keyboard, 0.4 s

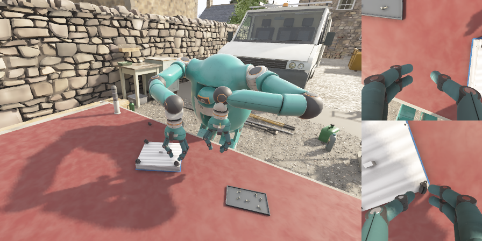R -12 471 644, 4 100 1, 93 -3 -36, 23, tips 0 -21 146, 12 19 146, -12 20 146. L 164 440 664, 0 100 0, -98 0 21, 30, tips 0 24 145, 12 -23 146, -12 -23 147. Base. Camera 1312, 1 43 90, 100 -2 0

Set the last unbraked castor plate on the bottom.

R> r10 x1 L> r8 s1 x1
